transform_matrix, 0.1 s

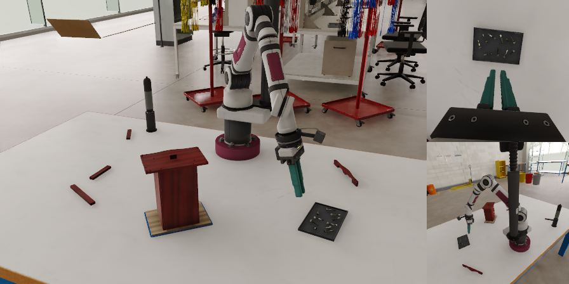R 334 304 80, 4 26 -97, 99 -13 0, 11. Camera 1274 463 649, -83 -37 -41, -40 92 -2
matrix: 0.122 0.992 0.035 0.334 0.958 -0.127 0.258 0.304 0.261 0.003 -0.965 0.080; gripper: 0.011

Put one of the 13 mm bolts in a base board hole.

matrix: 0.160 0.987 0.026 0.337 0.958 -0.161 0.237 0.307 0.238 -0.013 -0.971 0.087
